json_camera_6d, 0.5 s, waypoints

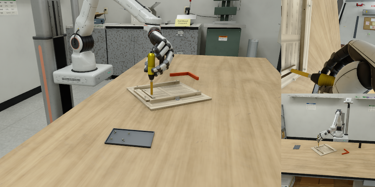R 51 -106 1054, -48 79 -37, 80 24 -54, 23, tips 21 42 177, 34 89 178, 8 84 178, -15 62 79, -31 59 72. Base. Camera 1167, -1 -94 -34
{"arm": {"position": [0.051, -0.106, 1.054], "rotation": [0.345, 0.558, 0.755, 0.804, 0.239, -0.544], "gripper": 0.023, "thumb": [0.021, 0.042, 0.177], "index": [0.034, 0.089, 0.178], "middle": [0.008, 0.084, 0.178], "ring": [-0.015, 0.062, 0.079], "little": [-0.031, 0.059, 0.072]}, "base": [0.000, 0.000, 0.000]}

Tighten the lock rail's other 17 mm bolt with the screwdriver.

{"arm": {"position": [0.051, -0.101, 1.056], "rotation": [0.344, 0.555, 0.757, 0.804, 0.243, -0.543], "gripper": 0.009, "thumb": [0.025, 0.079, 0.163], "index": [0.031, 0.070, 0.172], "middle": [0.008, 0.068, 0.170], "ring": [-0.015, 0.062, 0.079], "little": [-0.031, 0.059, 0.072]}, "base": [0.000, 0.000, 0.000]}
